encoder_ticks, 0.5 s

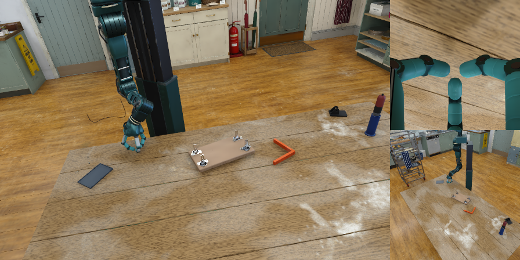R joints -64 -17 114 -44 -110 -63, 250 131 68, 20 6 -98, -50 87 -5, 15, tips 0 -16 136, 13 8 136, -14 8 136. Torso joints 755. Base. Camera 907 1019 870, -66 -50 -56, -54 83 -11
1325,1860,3344,1550,796,1330,15,0,-16,136,13,8,136,-14,8,136,755,0,0,2048

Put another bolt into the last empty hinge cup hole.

1633,1892,3258,1469,866,1249,15,0,-16,136,13,8,136,-14,8,136,755,0,0,2048
